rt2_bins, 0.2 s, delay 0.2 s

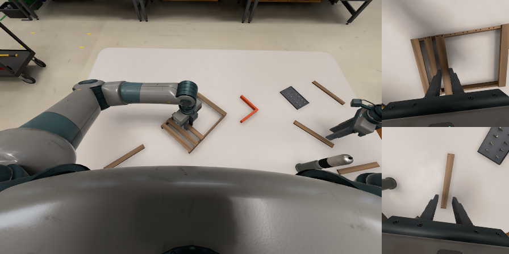R 387 -688 68, -1 0 -100, 75 -66 -1, 44. L 420 20 58, 1 0 -100, 75 -67 0, 24. Base. Camera 115 -2 704, 42 1 -91, 2 -100 0

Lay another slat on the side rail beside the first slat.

0 128 128 128 128 128 128 167 129 128 123 128 128 128 210 128 128 128
